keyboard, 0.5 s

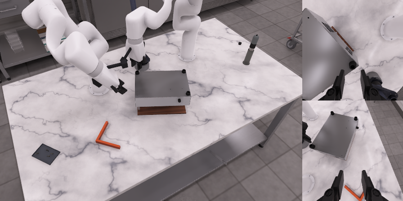R -138 740 739, 53 82 19, 33 0 -94, 40. L -79 819 990, 0 100 0, -79 0 61, 36. Camera 1049, 0 75 66, 100 0 0

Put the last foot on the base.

L> d1 r4 w1
